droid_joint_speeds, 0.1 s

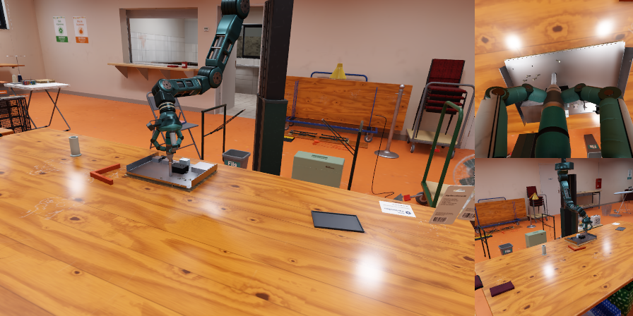R joints -45 22 67 38 -75 108, 351 363 117, -1 0 -100, 37 -93 0, 24, tips 0 -21 135, 18 10 134, -17 10 134. Torso joints 815. Base. Camera 231 1474 494, -12 -93 -34, -99 11 5

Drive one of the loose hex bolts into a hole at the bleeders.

[0.00, 0.00, 0.00, 0.00, 0.00, 0.00, 0.94, 0.000, 0.000, 0.000, 0.000, 0.000, 0.000, 0.000, 0.000, 0.000, 0.000, 0.000, 0.000, 0.00]
